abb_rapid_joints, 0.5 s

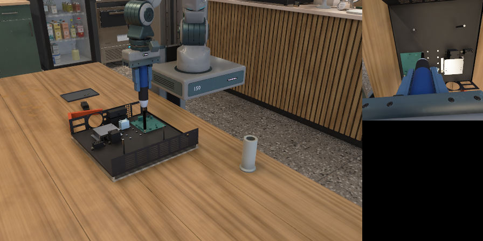R joints 39 21 -26 117 13 45 -74, 272 -376 948, 0 0 -100, 4 -100 0, 32. Torso joints 500. Base. Camera 1146 -868 1304, -72 54 -43, 59 81 0
MoveAbsJ [38.6,20.8,-25.9,116.8,12.7,45.1,-74.3], vmax, fine, tool0;
g_MoveTo 32.1;
Set_torso [499.8];
Set_base [0.0,0.0,0.0];

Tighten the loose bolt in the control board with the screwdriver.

MoveAbsJ [39.1,21.8,-25.5,117.1,13.4,44.0,-74.8], vmax, fine, tool0;
g_MoveTo 0.0;
